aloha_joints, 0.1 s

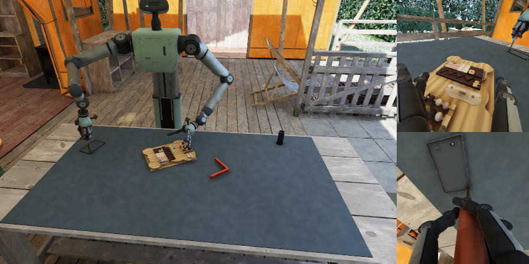R joints 61 61 -82 93 -71 -24 53, 502 -415 128, 10 -13 -99, 43 90 -7, 24, tips 0 -12 142, 23 -9 143, 0 30 148, -23 -2 145. L joints -15 48 -44 98 14 20 118, 420 161 94, 74 -64 -21, -65 -76 0, 126, tips 0 76 145, 23 -102 130, 0 -74 147, -23 -102 129. Torso joints 860. Base. Camera 1806 425 987, -85 -7 -52, -8 100 0
[-0.270, 0.838, -0.761, 1.711, 0.242, 0.354, 2.064, 1.00, 0.000, 0.076, 0.145, 0.023, -0.102, 0.130, 0.000, -0.074, 0.147, -0.023, -0.102, 0.129, 1.066, 1.059, -1.436, 1.615, -1.235, -0.416, 0.929, 0.19, 0.000, -0.012, 0.142, 0.023, -0.009, 0.143, 0.000, 0.030, 0.148, -0.023, -0.002, 0.145, 0.860, 0.000, 0.000, 0.000]

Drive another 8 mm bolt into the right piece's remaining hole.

[-0.270, 0.838, -0.760, 1.711, 0.242, 0.354, 2.064, 1.00, 0.000, 0.076, 0.145, 0.023, -0.103, 0.128, 0.000, -0.074, 0.147, -0.023, -0.102, 0.129, 1.062, 1.051, -1.429, 1.618, -1.244, -0.427, 0.993, 0.08, 0.000, 0.010, 0.131, 0.023, -0.009, 0.143, 0.000, -0.003, 0.135, -0.023, -0.004, 0.145, 0.860, 0.000, 0.000, 0.000]
